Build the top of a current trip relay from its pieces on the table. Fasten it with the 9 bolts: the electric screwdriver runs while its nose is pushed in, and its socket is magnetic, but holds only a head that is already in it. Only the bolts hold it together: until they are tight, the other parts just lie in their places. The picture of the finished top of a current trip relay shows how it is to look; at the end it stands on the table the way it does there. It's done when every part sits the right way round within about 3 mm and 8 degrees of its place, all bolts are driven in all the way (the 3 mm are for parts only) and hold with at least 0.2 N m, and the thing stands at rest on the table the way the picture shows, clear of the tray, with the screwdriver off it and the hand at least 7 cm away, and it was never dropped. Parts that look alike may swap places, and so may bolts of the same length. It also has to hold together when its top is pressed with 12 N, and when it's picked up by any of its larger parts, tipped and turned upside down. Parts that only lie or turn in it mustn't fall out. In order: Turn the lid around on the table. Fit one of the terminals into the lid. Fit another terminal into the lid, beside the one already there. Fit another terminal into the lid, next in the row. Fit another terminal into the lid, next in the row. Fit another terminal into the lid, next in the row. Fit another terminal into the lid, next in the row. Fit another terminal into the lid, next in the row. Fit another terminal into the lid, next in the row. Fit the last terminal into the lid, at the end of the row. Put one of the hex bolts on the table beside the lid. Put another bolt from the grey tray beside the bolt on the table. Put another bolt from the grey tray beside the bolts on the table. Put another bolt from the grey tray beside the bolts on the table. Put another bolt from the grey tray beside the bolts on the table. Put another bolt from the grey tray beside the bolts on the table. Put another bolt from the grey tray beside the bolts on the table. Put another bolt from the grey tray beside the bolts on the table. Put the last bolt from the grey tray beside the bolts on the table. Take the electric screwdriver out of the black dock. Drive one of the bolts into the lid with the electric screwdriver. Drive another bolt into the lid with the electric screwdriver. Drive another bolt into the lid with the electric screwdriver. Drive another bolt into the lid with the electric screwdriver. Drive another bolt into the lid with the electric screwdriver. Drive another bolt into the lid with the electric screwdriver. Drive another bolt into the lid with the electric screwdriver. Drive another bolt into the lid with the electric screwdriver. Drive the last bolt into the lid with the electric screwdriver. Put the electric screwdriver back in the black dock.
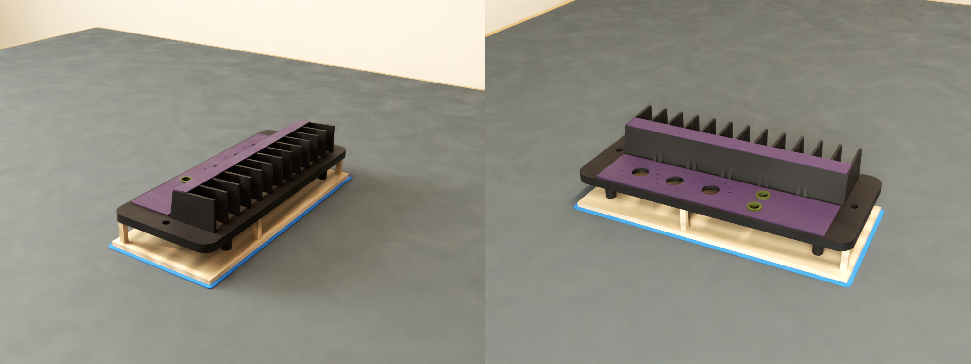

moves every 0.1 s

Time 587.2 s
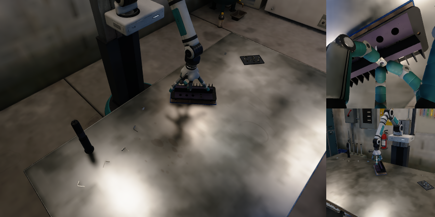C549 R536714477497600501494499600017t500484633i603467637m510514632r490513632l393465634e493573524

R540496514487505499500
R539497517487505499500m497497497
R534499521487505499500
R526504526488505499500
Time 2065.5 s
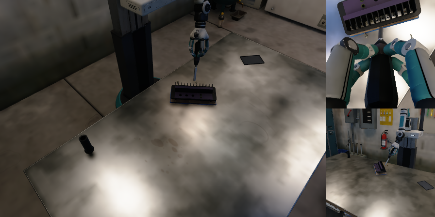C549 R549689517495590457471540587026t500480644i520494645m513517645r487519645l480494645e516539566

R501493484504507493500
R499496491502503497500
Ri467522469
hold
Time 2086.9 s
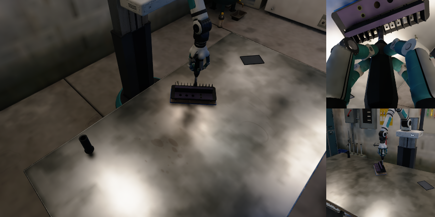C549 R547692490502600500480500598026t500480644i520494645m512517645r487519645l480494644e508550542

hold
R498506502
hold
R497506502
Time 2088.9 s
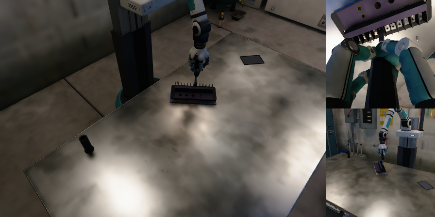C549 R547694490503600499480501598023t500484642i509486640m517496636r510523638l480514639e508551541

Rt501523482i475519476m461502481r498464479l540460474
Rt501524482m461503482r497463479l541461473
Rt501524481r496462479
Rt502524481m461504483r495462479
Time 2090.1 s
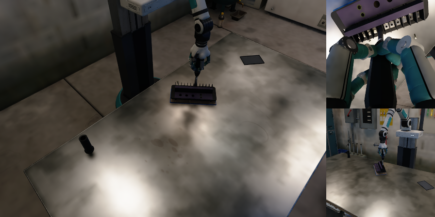C549 R547691490500600501480500598028t500480643i513484641m520498637r508525639l475514640e508550542

Rt500488502i514499503m503521507r482509505l489486504
Rt500488503i516503505m505526509r477508507l488479506
Rt500491503i514504504m504521507r480502506l492479505
Rt500495502i509504503m499514504r487498504l498489503
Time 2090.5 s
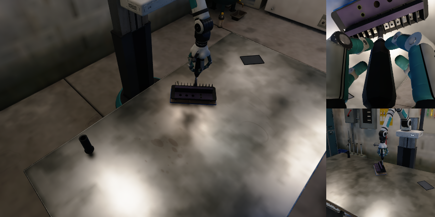C549 R547691490500600501480499598051t500468646i529488646m524523646r485531646l465492646e508550542

R499500501499500500500t500497501i505502501m497507501r493497501l501495501
Rr496498500
Ri502500500r498499500l501499500
Rl501499500
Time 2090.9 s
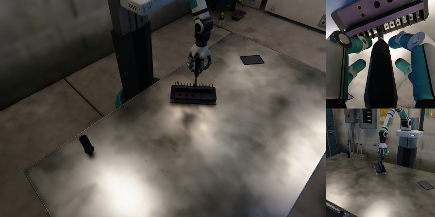C549 R547691490500600500480500598053t500465647i532489646m521528646r480528646l466490646e508550542

hold
Rt500502500i499501500m499500500r500499500
Rt500505500i495502500m497497500r502496500l504501500
R498500500t500508500i492503500m495494500r504493500l507502500
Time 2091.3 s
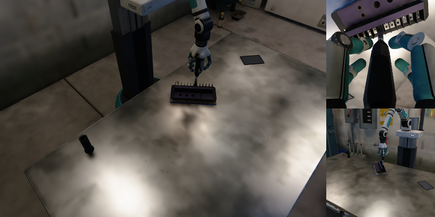C549 R547691490500600500480500598051t500467647i532489647m520527646r480528647l467490646e508550542

Rt500510500i490504500m494492500r506491500l510503500
R499498500t500511500i489504500m493491500r507490500l511503500
R499497501t500505500i493502500m494491500r507491500l511503500
R499496501t500505500i495502500m497496500r502498500l505501500
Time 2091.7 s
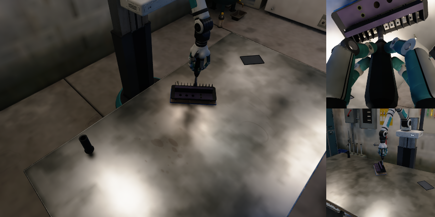C549 R547691490500600500480500598032t500477647i522493647m514520647r485520648l478493647e508549542

R499495500t500500499i500500499m501501499r500500499l502501500
R499495499t500513494i483506491m490487491r511486491l514505492
R499493499t500523487i470510480m481475480r520473479l528509481
R499493500t500528482i463513472m477468472r524467471l535511472
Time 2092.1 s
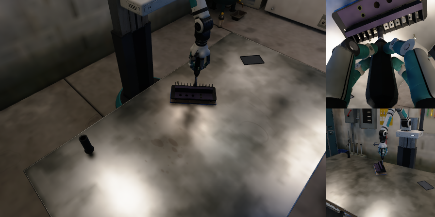C549 R547690490500600500480500598028t500479646i520493647m513518646r486518647l480494646e507549543

R499493500m478469473
R499494501i466513474m478470475r523470473l534509475
Rt500525484m478471474l533508475
Ri466514474m477471474r523469473l534508475
hold
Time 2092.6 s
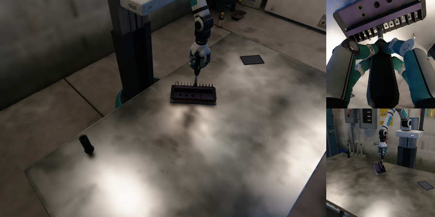C549 R547688490500600500480500598027t500480646i520492646m514518646r487518647l480495646e507548543

hold
Rl534507475
Ri466515474
hold
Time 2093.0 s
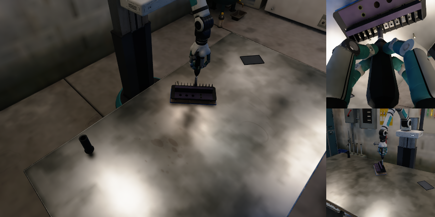C549 R547688490500600500480500598027t500480646i520492646m513518646r486518647l480495646e507548543

hold
Ri467515474
hold
hold
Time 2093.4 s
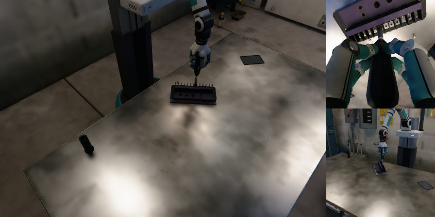C549 R547688490500600500480500598027t500480646i520493646m513518646r486518647l480494646e507548543

R499498501
R499497503
R499495506
R500493509
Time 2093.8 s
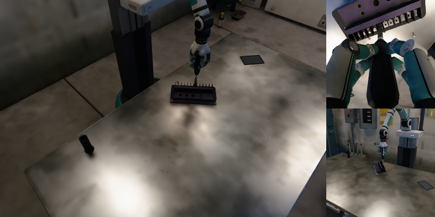C549 R547688491500600500480500598027t500480646i520493646m513518646r486518647l480494646e507547544

R503494516497497502500i467515474
R507497527490492507500
R510500535485488510500l534507475
R512501537483487511500i467516474r525470473
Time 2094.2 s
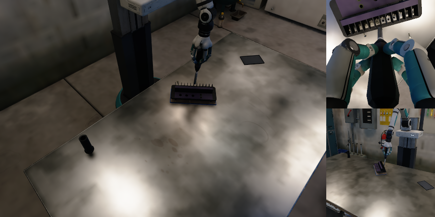C549 R549687500493599487470510595027t500480646i520493646m513519646r486518647l480494646e511543553

R507504538484488510500
R501508539485488510500
R496512540485488510500r525470472
R492516544484488511500
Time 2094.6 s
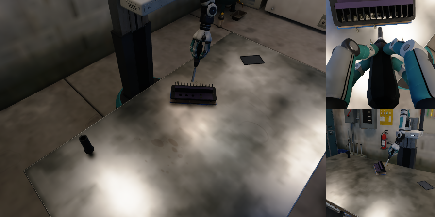C549 R550692518482590459449527581027t500480646i520493646m513519646r485518647l481494646e520543565

R489520549482487511500t500524485r526471472
R486525552481485512500
R483529553480484512500
R479532552480485513500
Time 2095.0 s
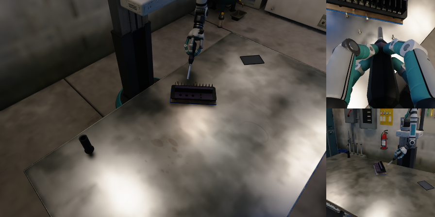C549 R544703540481570431427537558027t500480646i520493646m513519646r485518647l481494646e538555582

R474533549480486513500r526472473
R471533545481486512500
R470532540482486512500i468516474
R470531535483486511500
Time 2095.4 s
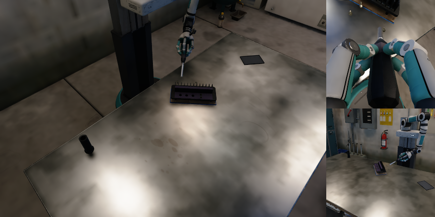C549 R532716557487544411411535530027t500481646i519494646m513519646r485518647l481494646e552584612

R473530527485488510500
R476527519488491508500
R484520508493495505500t500523486r527472473
R492513500497498502500
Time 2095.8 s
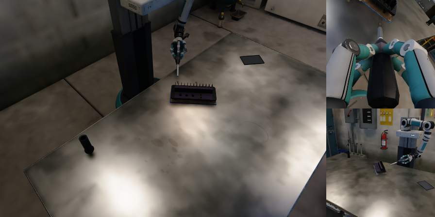C549 R524726564495529404406530514027t500481646i519494646m512519646r485518647l481494646e548608633

R498507497
R499503497l533507476
R500500498501500500500r527473473
R500499499
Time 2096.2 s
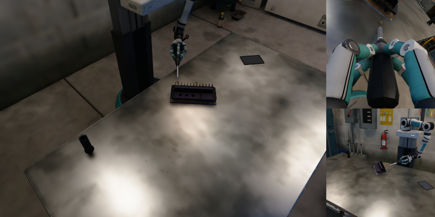C549 R524728563495529404406530514027t500481646i519494646m513519646r485518647l481494646e549611632

hold
hold
Rt500522486
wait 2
Rr528473472
Rm478469473l533507475
hold
